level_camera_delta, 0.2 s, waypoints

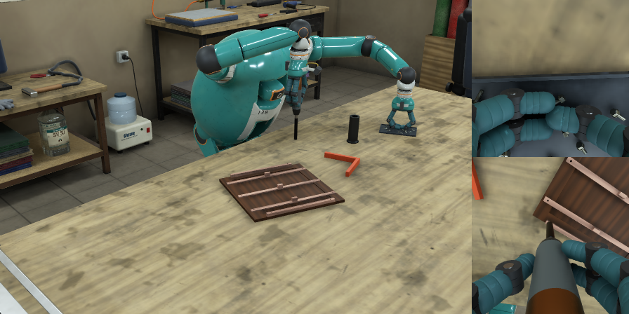R 199 555 1690, 0 100 0, -55 0 -83, 21, tips 0 -20 145, 12 17 146, -12 19 146. L 683 812 2078, 0 100 0, 91 0 -42, 0, tips 0 5 128, 12 -5 129, -12 -5 129. Base. Camera 813, 0 41 91, 100 1 0

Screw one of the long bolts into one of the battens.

R500499500500500500485t500516494i500490496m500488496 L500502501500500500500t500500499i500501500m500500500 B500500500
